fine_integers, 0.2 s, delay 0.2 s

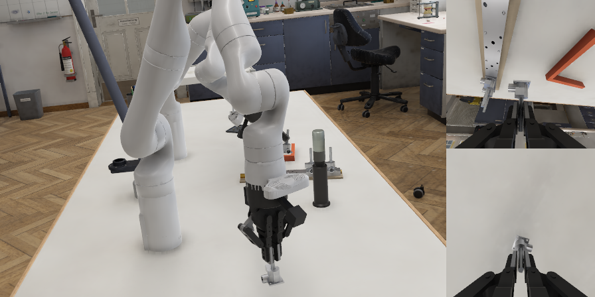R 300 -622 114, 0 0 -100, -87 -50 0, 10. L 425 73 122, 66 8 -75, -15 99 -3, 7. Camera 217 -1520 623, 1 95 -31, 99 -4 -10
30017,-62239,11441,-27178,15735,-22,1003,42480,7291,12218,-1972,24105,318,742

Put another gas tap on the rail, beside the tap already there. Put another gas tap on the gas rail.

30010,-62238,11449,-27175,15733,-22,34,42325,1886,9954,1133,22917,-1013,0
